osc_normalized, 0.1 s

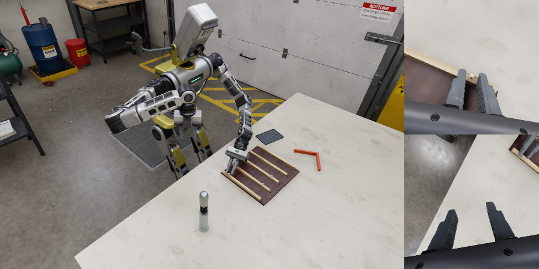R 328 -291 308, 0 0 -100, 76 65 0, 44. L 454 -129 39, 14 -78 -60, -99 -14 -5, 18. Base. Camera 929 -897 1011, -51 59 -63, 76 65 0

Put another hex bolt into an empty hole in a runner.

[0.000, 0.000, 0.000, 0.000, 0.000, 0.000, 0.19, 0.000, 0.000, 0.000, 0.000, 0.000, 0.000, 0.62, 0.000, 0.000, 0.000]
